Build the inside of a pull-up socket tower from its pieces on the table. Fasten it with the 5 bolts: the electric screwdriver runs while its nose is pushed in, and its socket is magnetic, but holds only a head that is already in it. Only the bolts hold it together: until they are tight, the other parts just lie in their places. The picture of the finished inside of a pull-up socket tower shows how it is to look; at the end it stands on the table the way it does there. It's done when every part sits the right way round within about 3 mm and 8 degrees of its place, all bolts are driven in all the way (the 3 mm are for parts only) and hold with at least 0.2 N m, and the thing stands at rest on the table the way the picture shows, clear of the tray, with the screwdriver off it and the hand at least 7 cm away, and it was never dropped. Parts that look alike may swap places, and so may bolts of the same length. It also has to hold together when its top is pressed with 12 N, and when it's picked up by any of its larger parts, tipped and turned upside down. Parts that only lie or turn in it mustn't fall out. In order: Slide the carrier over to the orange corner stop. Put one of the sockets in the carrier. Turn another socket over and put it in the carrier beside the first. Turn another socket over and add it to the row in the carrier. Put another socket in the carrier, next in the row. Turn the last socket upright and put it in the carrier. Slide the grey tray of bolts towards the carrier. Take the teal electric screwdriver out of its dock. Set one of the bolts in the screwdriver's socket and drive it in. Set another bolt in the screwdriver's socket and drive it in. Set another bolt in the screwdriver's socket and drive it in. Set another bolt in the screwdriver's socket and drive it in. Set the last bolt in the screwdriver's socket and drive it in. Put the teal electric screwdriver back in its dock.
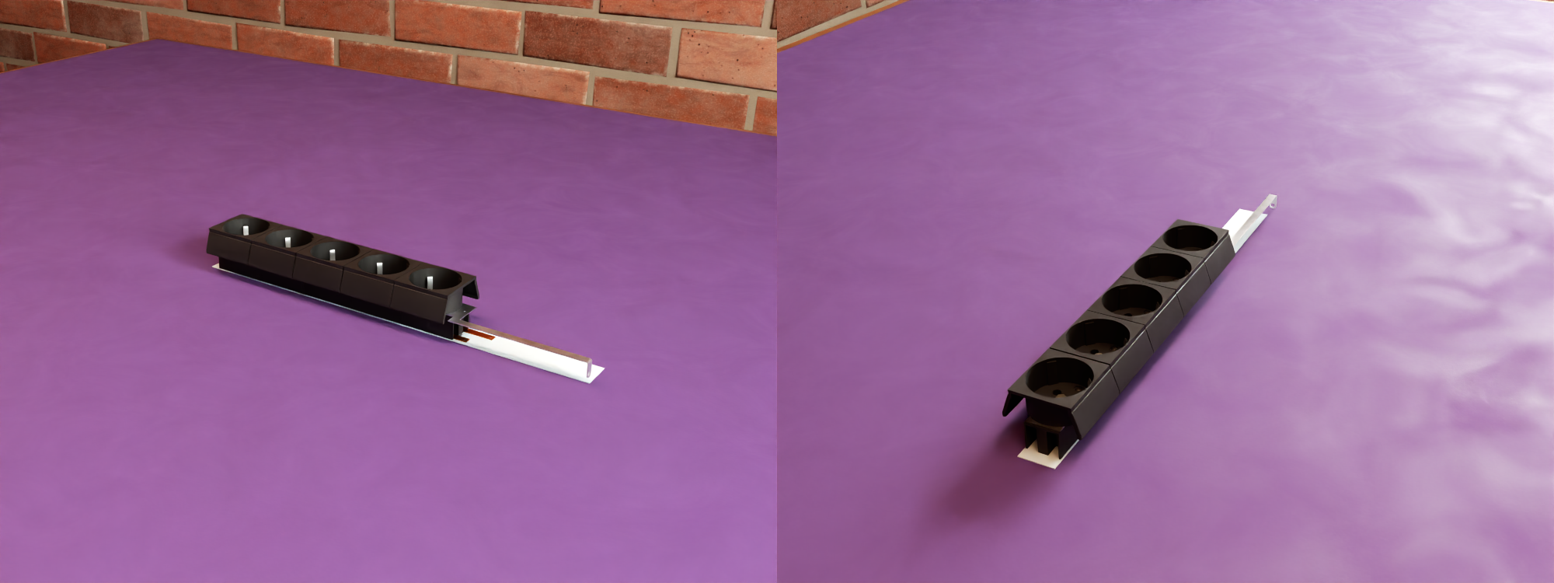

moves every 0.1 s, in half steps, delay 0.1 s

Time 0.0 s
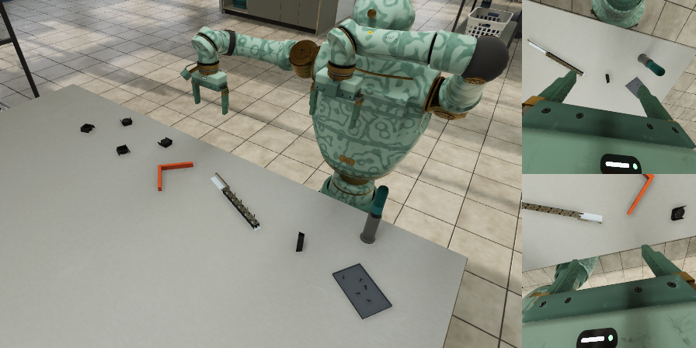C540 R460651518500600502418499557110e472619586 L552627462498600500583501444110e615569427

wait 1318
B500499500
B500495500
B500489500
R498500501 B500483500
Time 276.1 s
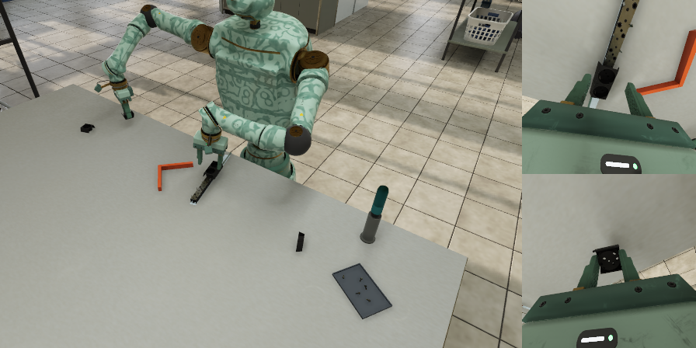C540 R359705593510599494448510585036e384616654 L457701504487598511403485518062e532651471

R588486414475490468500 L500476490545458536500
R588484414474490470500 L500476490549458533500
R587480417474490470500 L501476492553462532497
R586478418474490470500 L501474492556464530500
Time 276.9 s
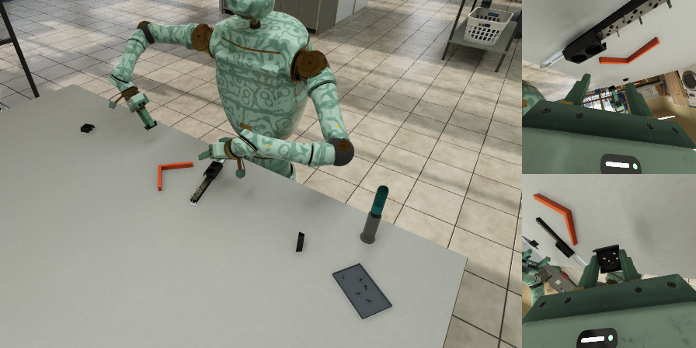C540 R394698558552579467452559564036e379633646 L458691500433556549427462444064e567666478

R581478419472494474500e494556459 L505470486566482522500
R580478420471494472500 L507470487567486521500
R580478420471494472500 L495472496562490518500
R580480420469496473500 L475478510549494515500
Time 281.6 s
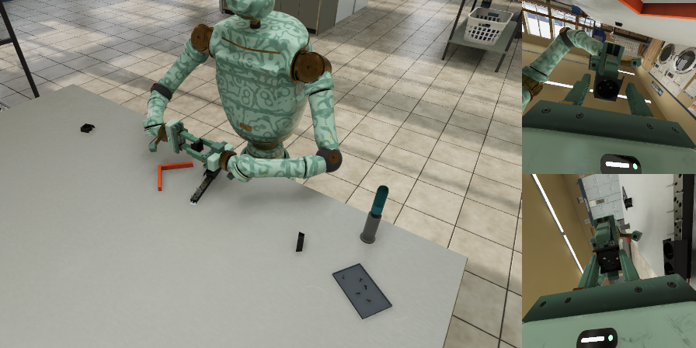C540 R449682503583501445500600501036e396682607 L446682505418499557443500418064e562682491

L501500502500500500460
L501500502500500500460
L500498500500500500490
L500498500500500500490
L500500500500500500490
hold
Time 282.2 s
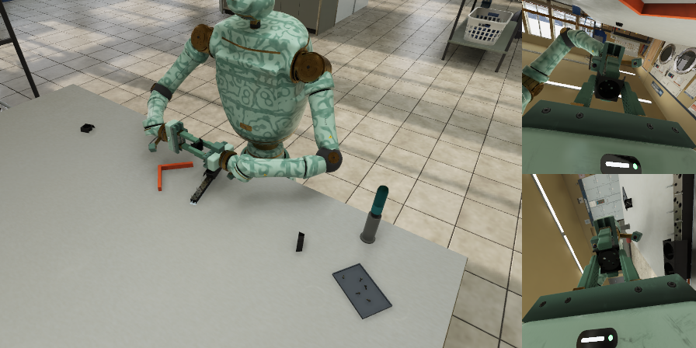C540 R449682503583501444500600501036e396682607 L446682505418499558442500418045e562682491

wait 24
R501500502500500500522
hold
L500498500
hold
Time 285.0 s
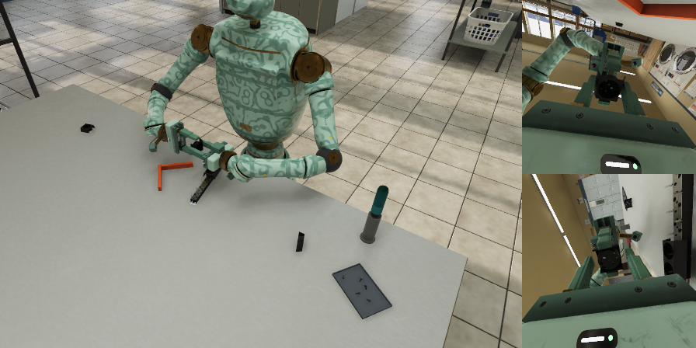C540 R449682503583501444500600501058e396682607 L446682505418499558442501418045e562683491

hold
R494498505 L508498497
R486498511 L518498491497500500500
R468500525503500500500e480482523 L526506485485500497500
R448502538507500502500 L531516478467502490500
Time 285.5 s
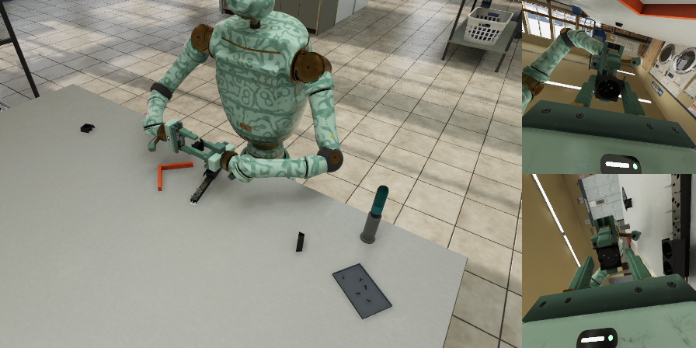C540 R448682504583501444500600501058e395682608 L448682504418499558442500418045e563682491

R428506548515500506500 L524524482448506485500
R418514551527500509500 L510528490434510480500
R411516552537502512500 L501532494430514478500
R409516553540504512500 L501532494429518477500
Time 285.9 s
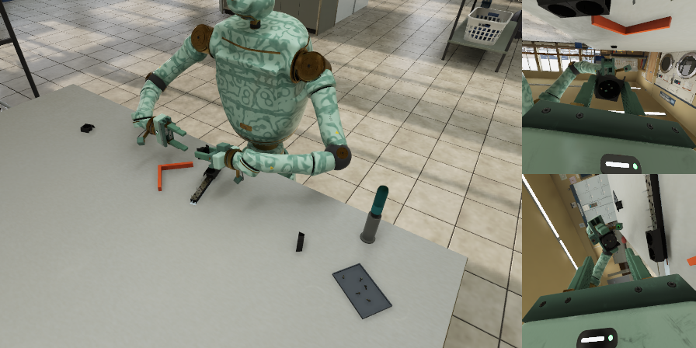C540 R434684513583510445496599512058e387673617 L452686500422526556438479424045e567673484

R409516556540506512500 L502530493432524474500
R407520557541506514506 L504526492434528473500
R407522557539508515500 L505526491437532471500
R409520558539510515500 L505526491438536470500
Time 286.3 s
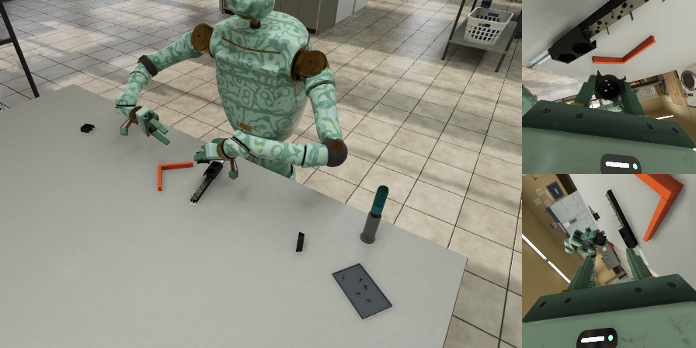C540 R415688525578533448488591540064e380659626 L452692499438564545423459452045e559663475

R410520557539512515500 L507524492444540467500
R409520556538512516500 L507522492447542465500
R406520555538514516500 L505522491451544462500
R401520555538516516500 L505520491454546460500
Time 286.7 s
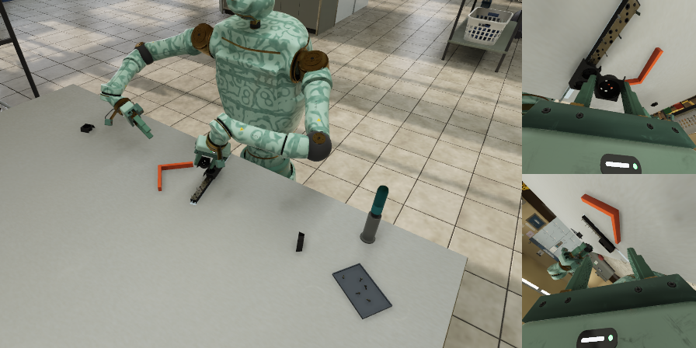C540 R396692537570555454484575565064e377648632 L453697497466590526406467492045e543654470

R399518556536518517500 L507526492462542461500
R401516555535518519500 L505538494471536467500
R403514558535520519500 L505542496482524476500
R406512558533520520500 L503536500491512489500
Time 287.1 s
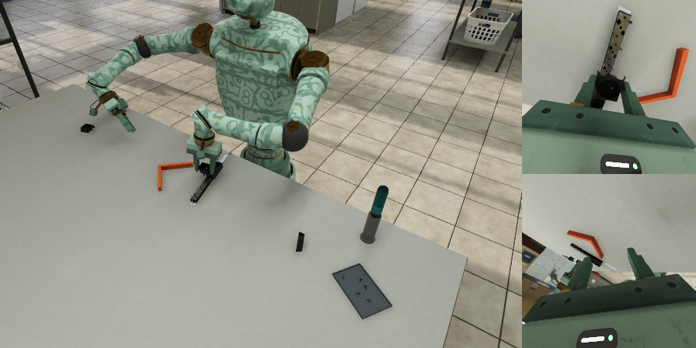C540 R375696549557573463486553583064e376642634 L454703496497600505404496527045e525647471

R404512559532522521500 L501524502
R404512559532522521500 L501510502
R404512559530524522500
R405512557528524523500
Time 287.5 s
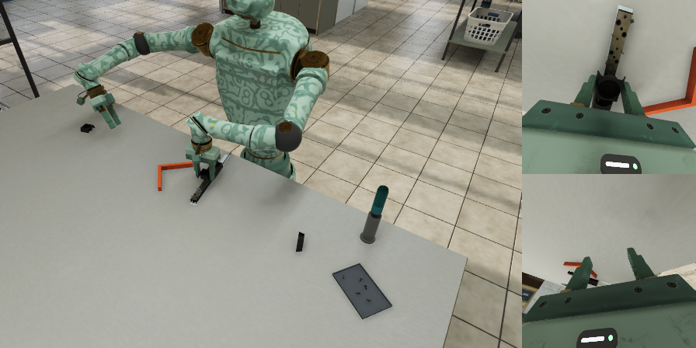C540 R354698562540588474495531595064e375639634 L454709496502600501405502532045e522649473

R403512558527524525500
R403512558527524525500
R402512556525526526500
R399514553524526527500
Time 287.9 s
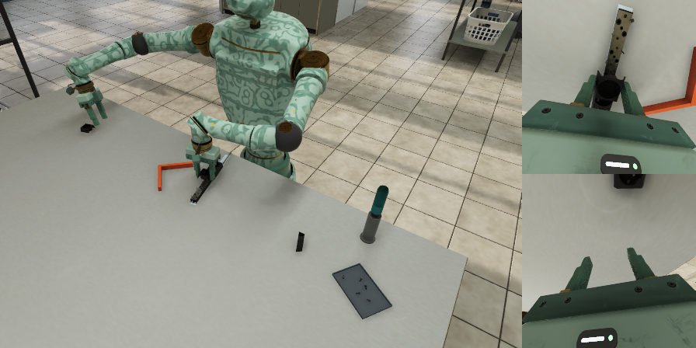C540 R334701574522597487509512599064e375638632 L454709496502600501405501532045e523649473

R411524549520522525500
R429536542516518521500
R455540527509512515500
R479536512505506509500
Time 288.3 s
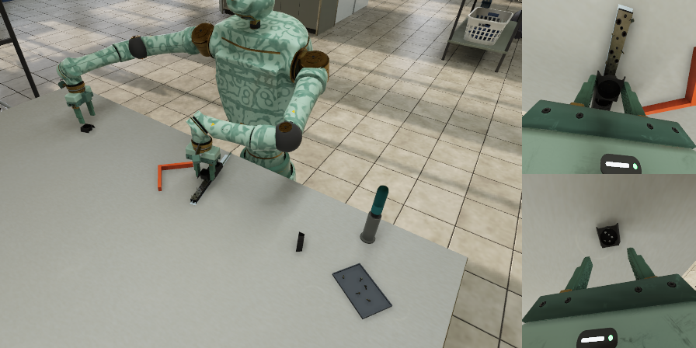C540 R316705585505600498524500597064e374641626 L454709496502600501405501532045e523649473

R492524503
hold
hold
hold
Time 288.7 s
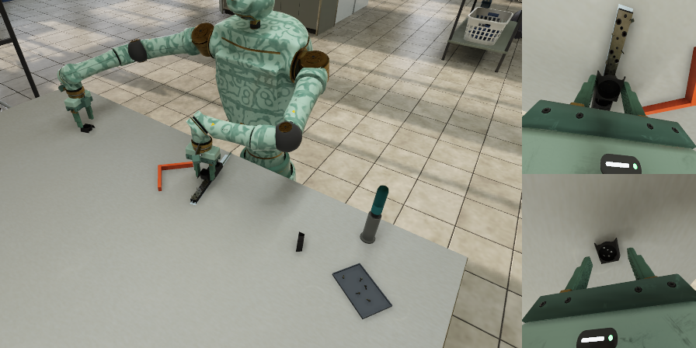C540 R313710587502600500527499596064e374643624 L454709496502600501405501532045e523649473

hold
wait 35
L502504499
L502508499
L502510499
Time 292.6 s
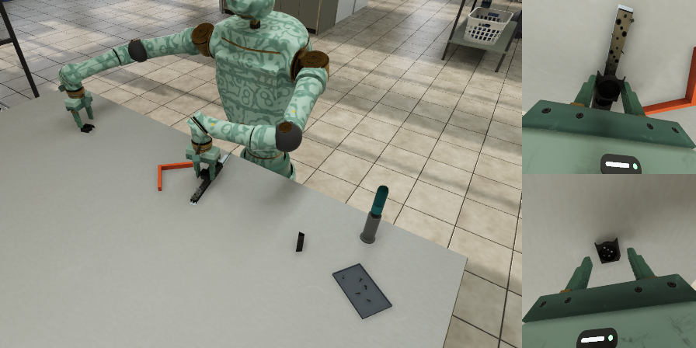C540 R313710587502600500527499596064e374643624 L454709496502600501405501532045e523649473

L503510500
L501508502
hold
hold
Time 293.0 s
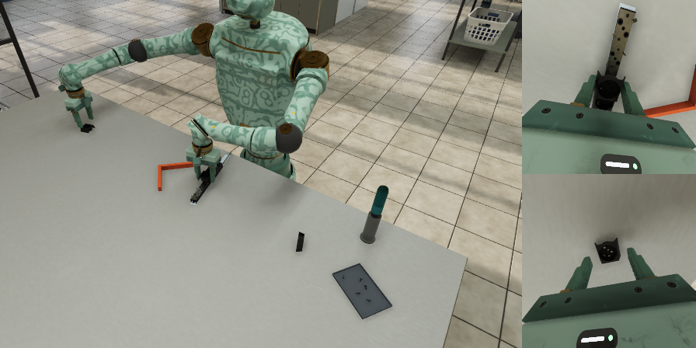C540 R313710587502600500527499596064e374643624 L454711495502600501405501532045e523650473

L501502502
hold
L502500499
hold
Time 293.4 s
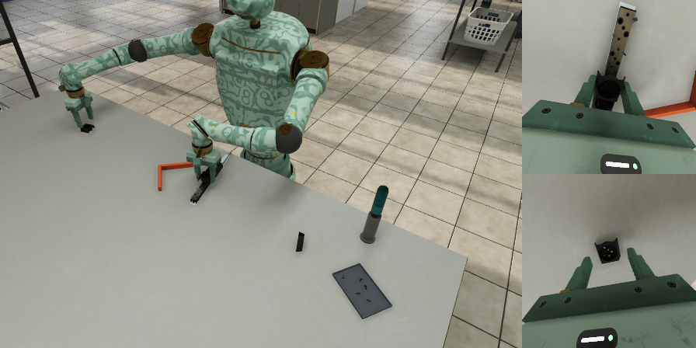C540 R313710587502600500527499596064e374643624 L454712496502600501405501532045e523651473

L500500500
hold
L501502502
hold
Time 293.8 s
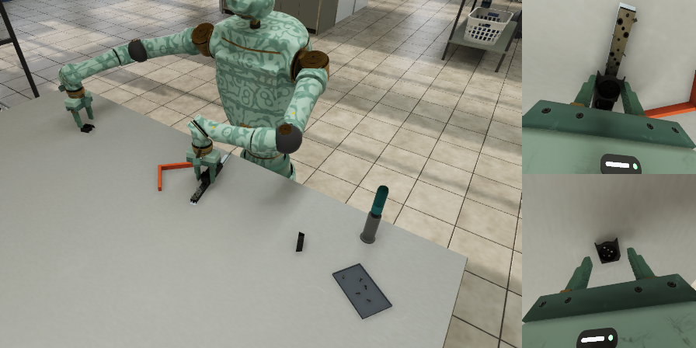C540 R313710587502600500527499596064e374643624 L454712495502600501405501532045e523651473

L500502500
L499502498
L500502500
L500502500
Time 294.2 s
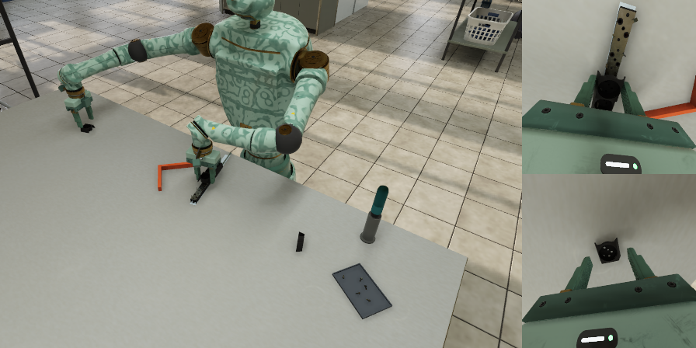C540 R313710587502600500527499596064e374643624 L454713495502600501405501532045e523651473

L500504500
L500504500
L501504502
hold
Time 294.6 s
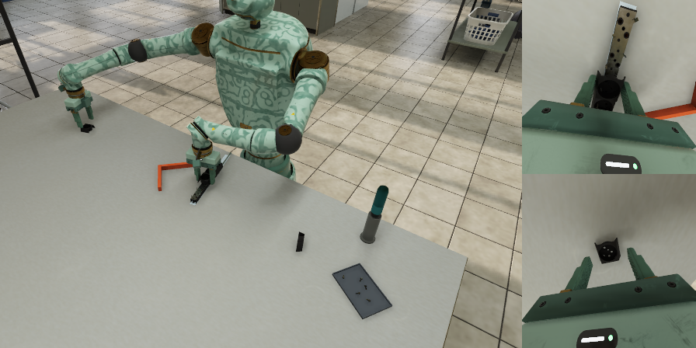C540 R313710587502600500527499596064e374643624 L454714495502600501405501532045e523652474

L501502502
hold
L501502502
L503502500
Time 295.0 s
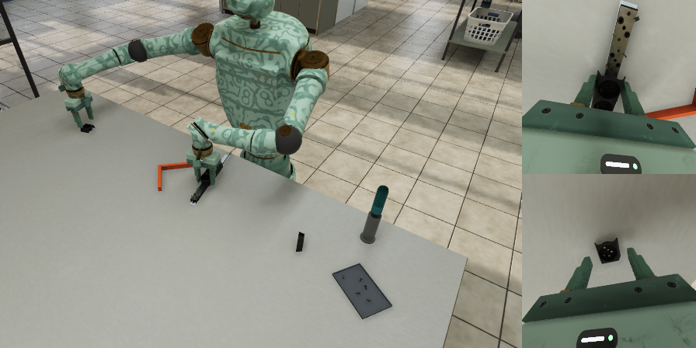C540 R313710587502600500527499596064e374643624 L454714495502600501405501532045e523652474

L503502500
hold
L501502502
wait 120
R500502500 L501502502500500500517
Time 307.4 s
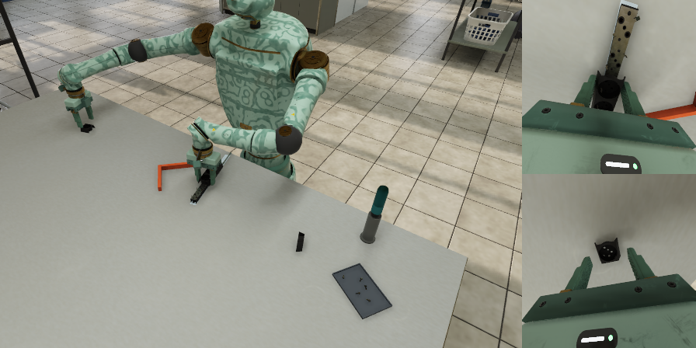C540 R313710587502600500527499596064e374643624 L454714496502600501405501532045e523652474

R500510500
R502520499
R502530499
R502534499 L500498500
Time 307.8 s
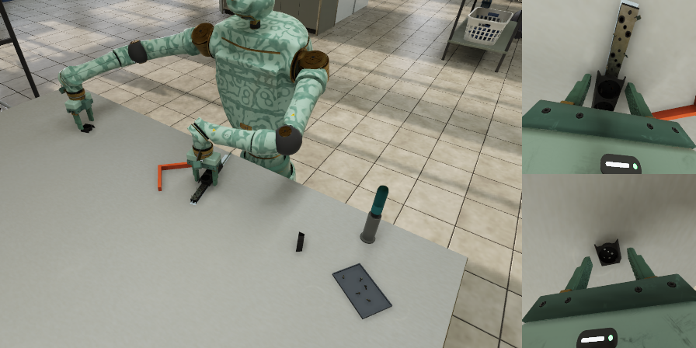C540 R313713586502600500527499596064e374644623 L454715496502600501405501532062e523653474

R500526500
R500514500
R502506499
R502502499
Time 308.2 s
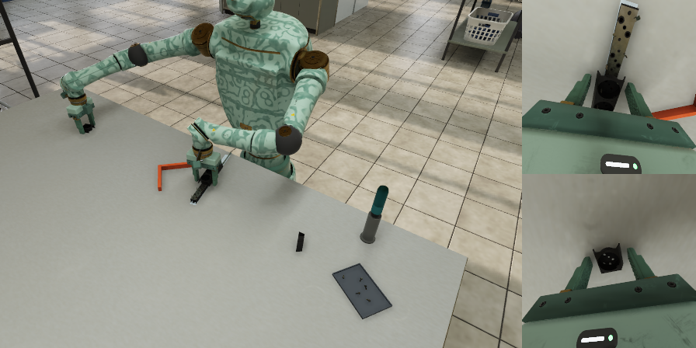C540 R313718586502600500527499596064e374646621 L454715496502600501405501532062e523652474

hold
hold
R500498500500500500460
R501500502500500500460
R501500502500500500460
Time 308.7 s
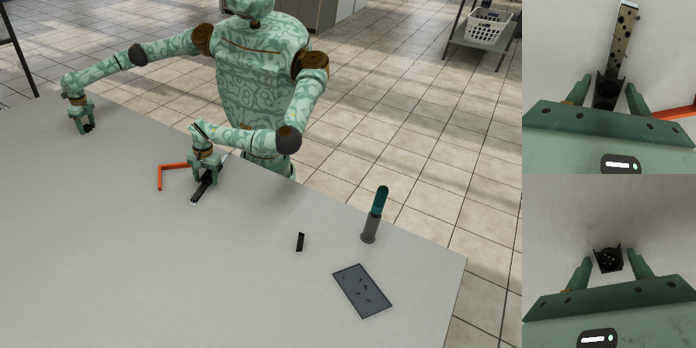C540 R313718586502600500527499596059e374647621 L454715496502600501405501532062e523652474

R501500502500500500490
R501500502500500500490
R501500502500500500490
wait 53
R500496500 L502496499
R500486500e496486505 L500488500
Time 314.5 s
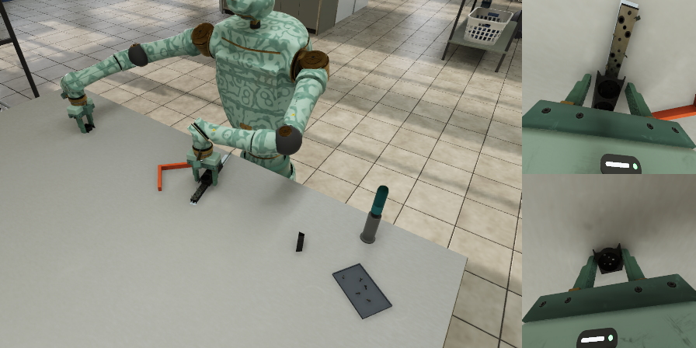C540 R313719586502600500527499596045e374647621 L454715496502600501405501532062e523652474

R503470498500496500500 L502472499
R517448489500486500500 L509450493
R534436479500470500500 L524438482
R556450461499446498500 L546448459500498500500
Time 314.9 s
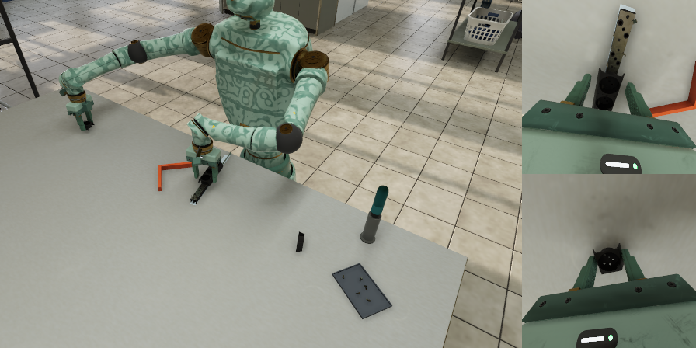C540 R314713585501600501522499597045e374643624 L455709495502600501405501532062e524649472

R575472447499426498500 L567468440500496500500
R587490440499416498500 L578486431500496500500
R590494440499414498500 L580494433500496500474
R589496438499414498500 L579498436
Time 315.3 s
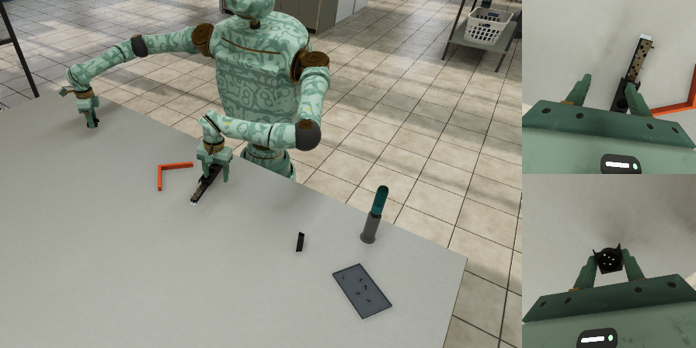C540 R328706575501600501475499597045e374640630 L467702484501600501405501530062e538643467

R590498437500414497500 L580496433499496498500
R590498437500414497500 L580496433
R590496437499414498500 L580494433500496500500
R591496434499414498500 L580494433500496500500
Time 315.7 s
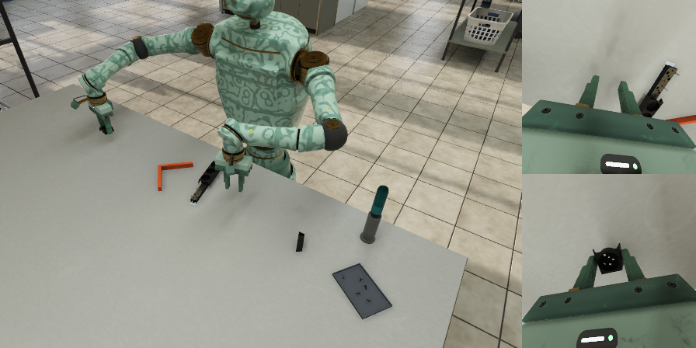C540 R346705561501600501423500564045e374642628 L483701470501600500404501528036e556642466

R591496432499414498500 L580494433500496500500
R591496434500416500500 L577496430499496498500
R590496437498416501500 L579498429499496498500
R589498438497416500500 L578496431500496500500
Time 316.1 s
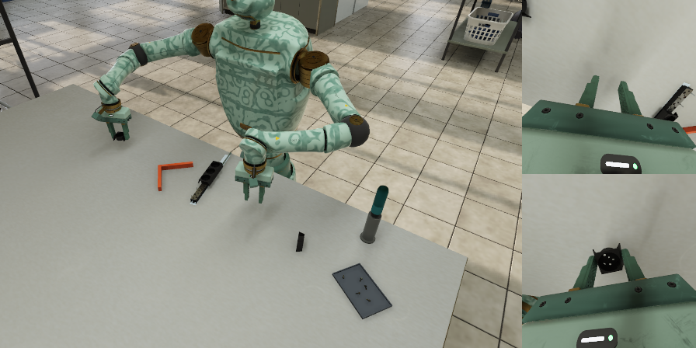C540 R365705547500600501400500507045e374647620 L500700455501600501403501525036e572640469

R589500438499414498500 L576496435500496500500
R590498437499414498500 L576496435500496500500
R589496438499416498500 L575496437499496498500
R589496438497416500500 L576492435499496498500
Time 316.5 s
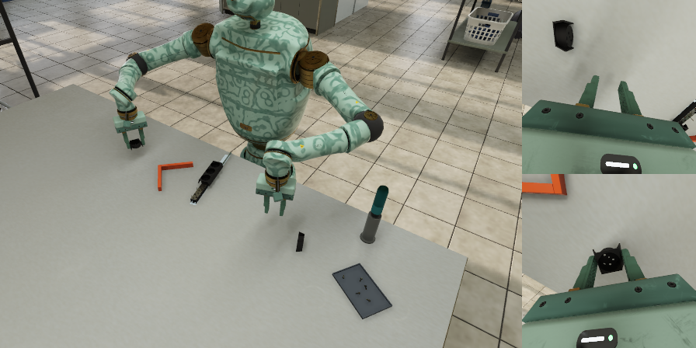C540 R384704533500600500415500448045e375652607 L516699441501600501403501523036e582638473

R590496440497416500500 L576496438500496500500
R590494440497416500500 L565510447
R589492438497414500500 L549526462
R586496438497416500500 L527530479497498500500
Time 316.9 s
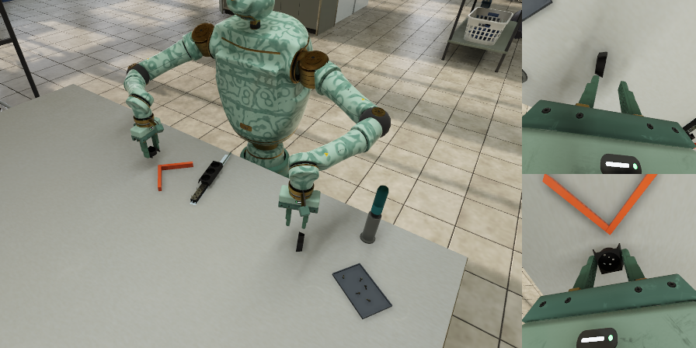C540 R404704520501600499461500408045e380657590 L531700428501600502402501520036e587637475

R586498438497416500500 L509526493
R588496437496416501500e559520419 L502514499
R585494436496416501500
R586496438496416501500
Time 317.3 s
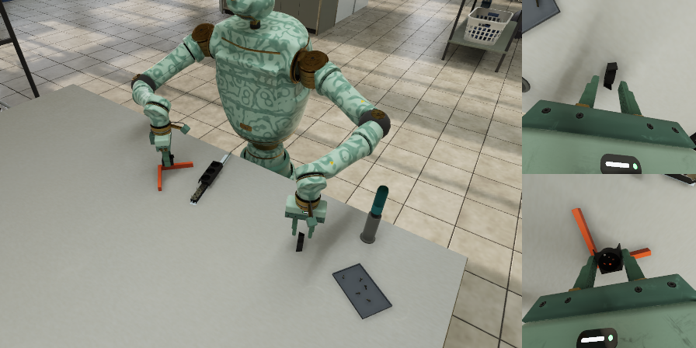C540 R422703507501600499522499402045e390660573 L535705425501600501402501520036e587639476

R585498436496416501500
R589496436497416500500e583514431
R587498440497418500500
R573514451496432501500
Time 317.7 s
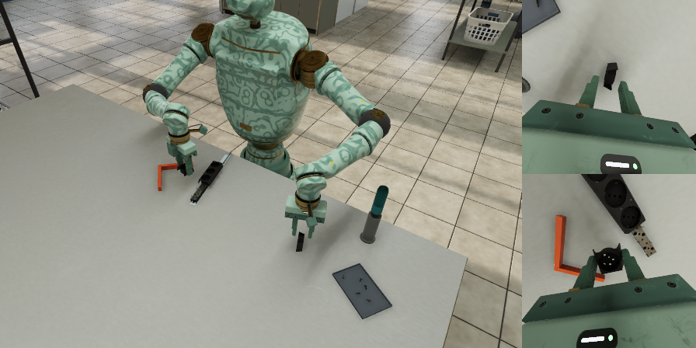C540 R441702495502600499574498433045e405662557 L535705426501600500402501520036e587639476

R553530464496450501500
R528534481497474500500
R509528493
R500516497
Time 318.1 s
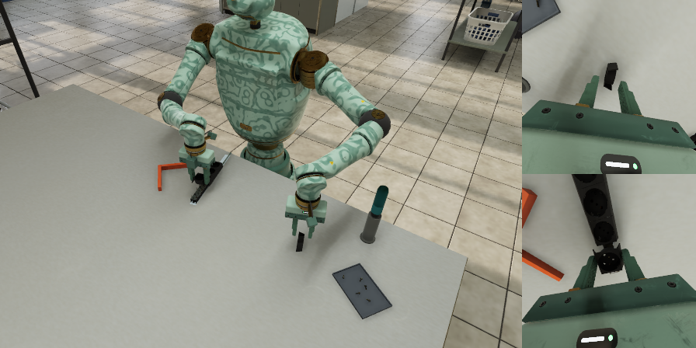C540 R453707487502600499594497466045e419666550 L535705425501600500402501520036e587639476

R500506500499500498500
hold
hold
hold
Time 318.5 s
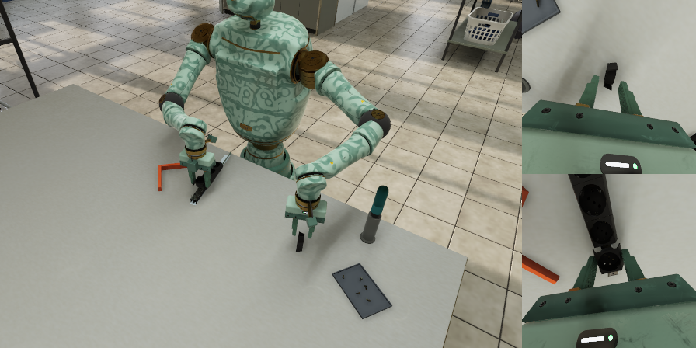C540 R453709486503600498594496466045e419667551 L535705425501600500402501520036e587639476

R500500503501500502500
hold
hold
R500498500
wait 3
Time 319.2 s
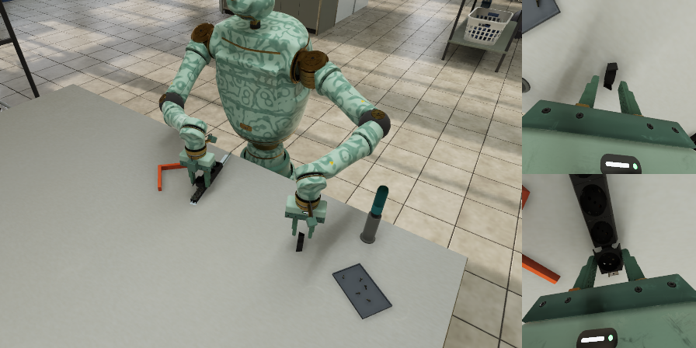C540 R453709487502600498594497466045e419667551 L535705425501600500402501520036e587639476

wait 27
R500500503
R500504503
R498508504
R498508501
R498506501
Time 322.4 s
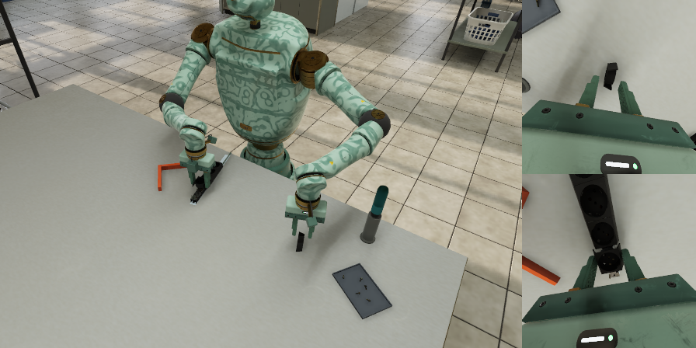C540 R452710487502600498594497466045e419667551 L535705425501600500402501520036e587639476

R500504500
hold
R501500502
hold
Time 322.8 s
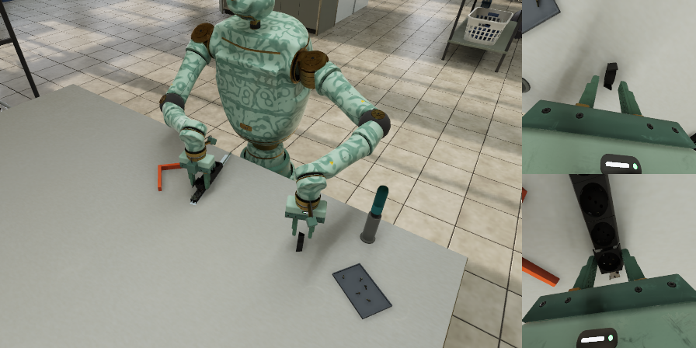C540 R452711487502600498594497466045e419668551 L535705425501600500402501520036e587639476

R500500500
hold
R500502500
R500502503
R500504503
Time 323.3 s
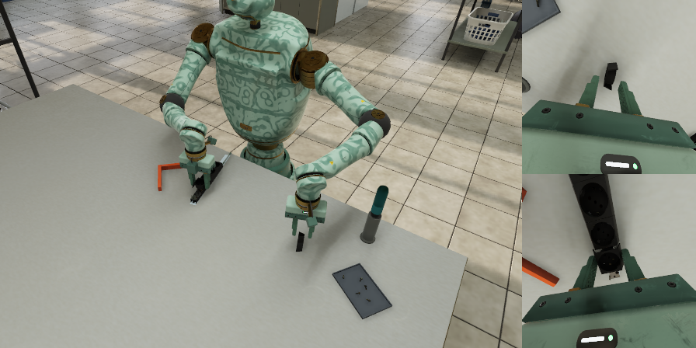C540 R452711487502600498594497466045e420668551 L535705426501600500402501520036e587639476

R500504500
R500506500
hold
R500508500
R500500500
hold
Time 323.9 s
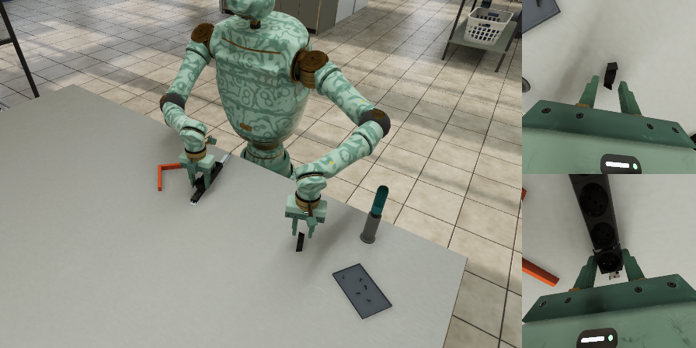C540 R452711487502600498594497466045e420668551 L535705426501600500402501520036e587639476

hold
hold
hold
hold
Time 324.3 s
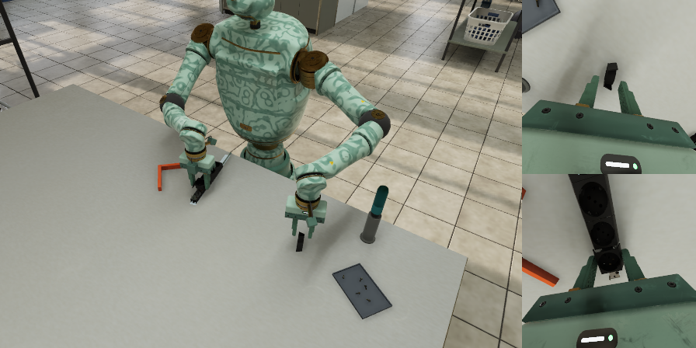C540 R452712487502600498594497466045e420668551 L535705426501600500402501520036e587639476

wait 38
R501500502
hold
hold
hold
R500500500
R500502500
hold
R500502500
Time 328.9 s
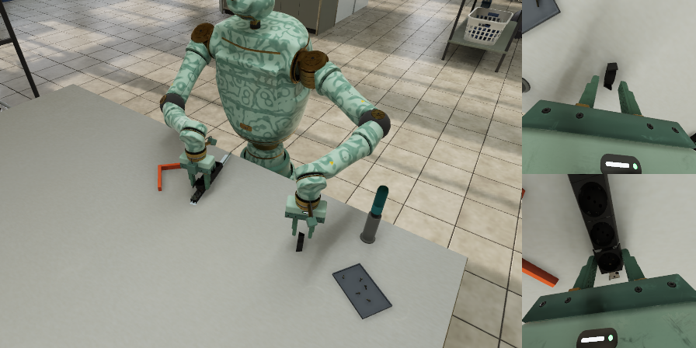C540 R452712487502600498594497466045e420668551 L535705425501600500402501520036e587639476

R500502500
R500504500
R498504501
R500504503
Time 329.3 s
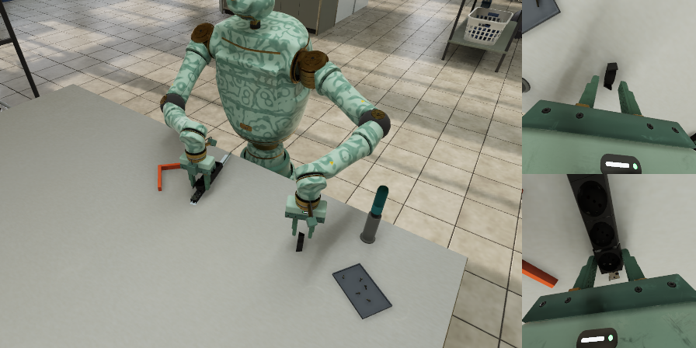C540 R452713486502600498594497466045e420668551 L535705426501600500402501520036e587639476

R500504503
R501504502
R501502502
R501502502
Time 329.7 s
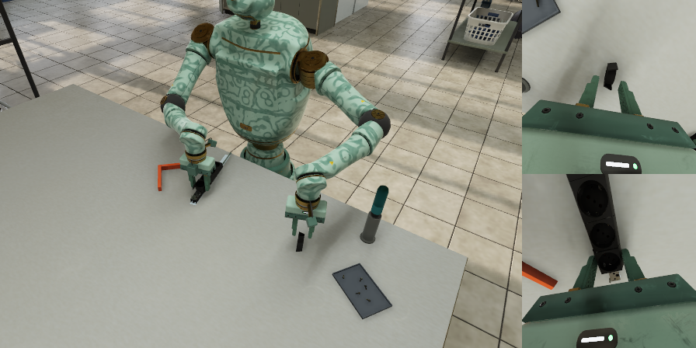C540 R452714487502600498594497466045e420669552 L535705426501600500402501520036e587639476

hold
R501502502
R501502502
hold
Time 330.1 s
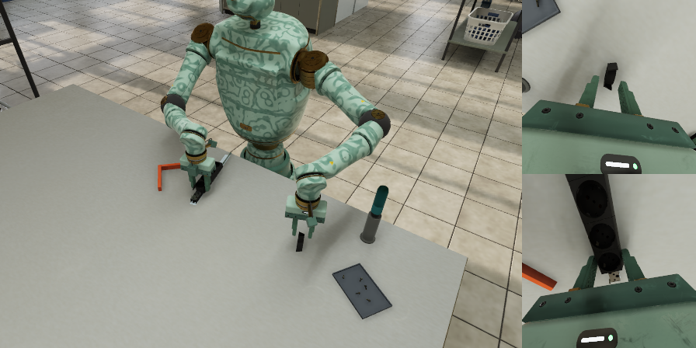C540 R452714487502600498594497466045e420669552 L535705425501600500402501520036e587639476

hold
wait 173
R500500500500500500517 L500504500
L501516502
L500530500
